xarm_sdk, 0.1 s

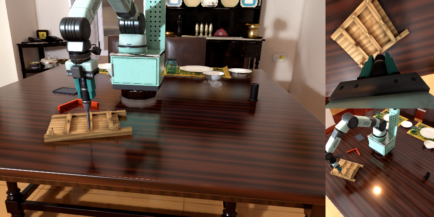R 562 -64 161, -15 2 -99, 11 99 1, 32. Camera 1436 313 429, -94 -12 -33, -13 99 1
arm.set_servo_cartesian([561.7, -64.2, 160.9, 179.7, -8.9, 173.7])
arm.set_gripper_position(290)

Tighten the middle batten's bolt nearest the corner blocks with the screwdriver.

arm.set_servo_cartesian([562.2, -64.8, 160.4, 179.7, -8.9, 173.7])
arm.set_gripper_position(2)
